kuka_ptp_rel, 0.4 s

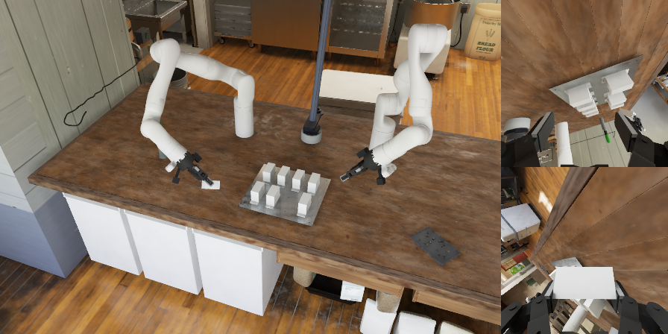R joints -35 56 -27 87 -27 58 0, 565 -287 93, 0 73 -68, -56 -57 -60, 65. L joints -22 30 -3 121 -47 57 -13, 397 245 148, -1 -67 -74, 93 -28 23, 84. Camera 1689 368 1190, -72 -30 -62, -36 93 -3

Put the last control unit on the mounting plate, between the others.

R: PTP_REL {A1 1.87, A2 -0.84, A3 -7.35, A4 3.52, A5 4.65, A6 -7.80, A7 17.52}
R: GRIP(55.6)
L: PTP_REL {A1 -2.39, A2 -0.78, A3 1.44, A4 -6.29, A5 11.75, A6 -0.99, A7 12.53}
L: GRIP(11.4)
